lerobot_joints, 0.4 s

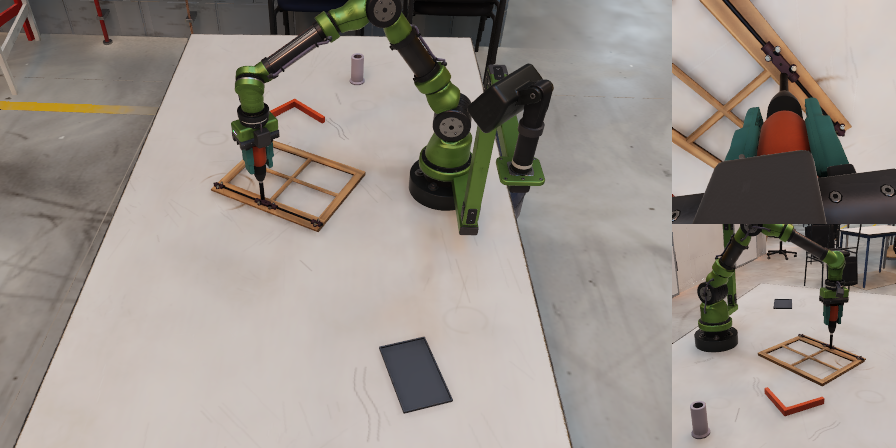R joints 9 30 25 92 -34 72 -123, 446 73 126, 0 0 -100, 84 55 0, 37. Camera 219 1229 1043, 3 -72 -69, -100 -4 -1
{"j1.pos": 8.8, "j2.pos": 30.0, "j3.pos": 24.7, "j4.pos": 92.3, "j5.pos": -34.1, "j6.pos": 71.6, "j7.pos": -123.0, "grip.pos": 40}

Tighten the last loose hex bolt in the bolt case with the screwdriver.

{"j1.pos": 8.9, "j2.pos": 30.2, "j3.pos": 24.7, "j4.pos": 93.2, "j5.pos": -33.7, "j6.pos": 70.0, "j7.pos": -122.3, "grip.pos": 0}
